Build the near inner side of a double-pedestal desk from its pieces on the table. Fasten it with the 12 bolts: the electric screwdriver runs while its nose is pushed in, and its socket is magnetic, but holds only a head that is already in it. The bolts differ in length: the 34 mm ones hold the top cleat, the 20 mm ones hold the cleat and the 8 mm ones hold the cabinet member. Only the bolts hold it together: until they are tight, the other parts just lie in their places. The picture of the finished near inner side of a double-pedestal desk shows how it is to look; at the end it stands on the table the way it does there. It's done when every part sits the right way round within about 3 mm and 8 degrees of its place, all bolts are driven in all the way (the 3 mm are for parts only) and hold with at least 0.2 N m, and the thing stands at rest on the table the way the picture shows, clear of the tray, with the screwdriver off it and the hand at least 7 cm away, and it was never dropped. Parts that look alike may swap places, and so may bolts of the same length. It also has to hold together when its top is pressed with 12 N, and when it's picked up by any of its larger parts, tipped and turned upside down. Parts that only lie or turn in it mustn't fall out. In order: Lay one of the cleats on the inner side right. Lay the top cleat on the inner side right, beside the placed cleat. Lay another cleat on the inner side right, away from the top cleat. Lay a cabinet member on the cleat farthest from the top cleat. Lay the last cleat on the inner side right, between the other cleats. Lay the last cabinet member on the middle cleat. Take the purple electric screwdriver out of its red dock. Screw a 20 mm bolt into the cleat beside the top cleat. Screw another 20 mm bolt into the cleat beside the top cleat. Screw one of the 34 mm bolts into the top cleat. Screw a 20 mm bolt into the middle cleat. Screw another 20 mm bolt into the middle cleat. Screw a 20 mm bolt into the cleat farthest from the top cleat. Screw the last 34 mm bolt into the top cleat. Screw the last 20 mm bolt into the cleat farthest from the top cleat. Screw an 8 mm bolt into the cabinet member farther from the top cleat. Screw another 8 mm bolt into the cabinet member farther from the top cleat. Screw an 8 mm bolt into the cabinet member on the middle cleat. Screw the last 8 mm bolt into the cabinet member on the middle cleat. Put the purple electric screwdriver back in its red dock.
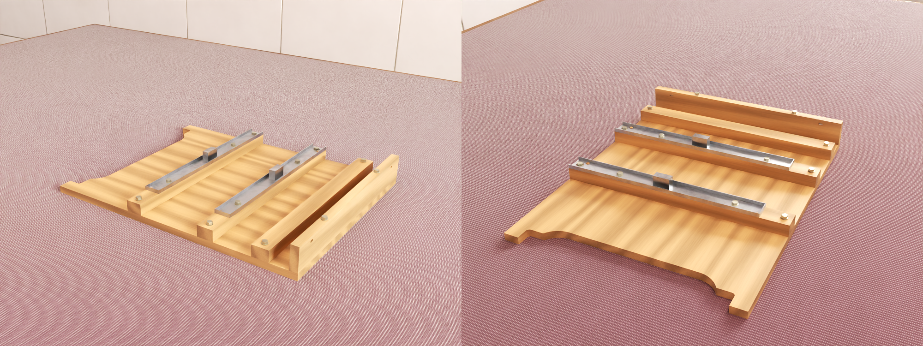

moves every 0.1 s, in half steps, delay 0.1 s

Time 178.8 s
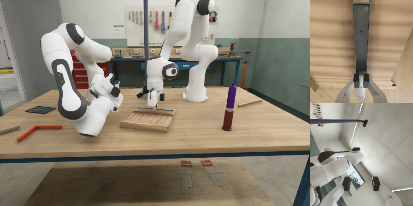C520 R456544460533429562466430438040e389502485 L504597492501600499525500597007e559456530

L500510500
L500508500
L500508500
L498508501
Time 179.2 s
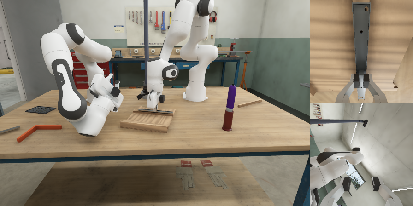C520 R456544460533429562466430438040e389502485 L504599491501600500525499597007e559457528

L498506501500500500514
L500504500500500500508
hold
hold
